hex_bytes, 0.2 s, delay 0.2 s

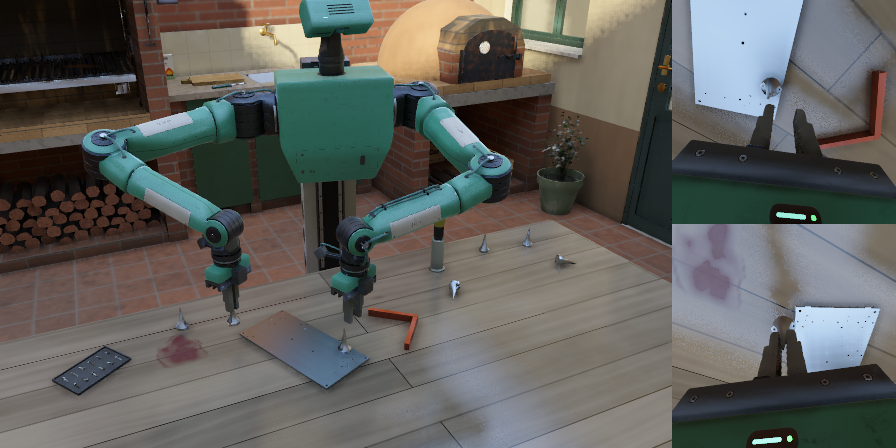R -268 770 1216, 0 100 0, 54 0 84, 7. L 24 775 1175, -4 100 2, 65 1 76, 24. Base. Camera 1637, -1 42 91, 100 2 0

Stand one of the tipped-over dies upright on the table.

7D18909087FF805830FFF7029BA80D7E88A15847D2800800800
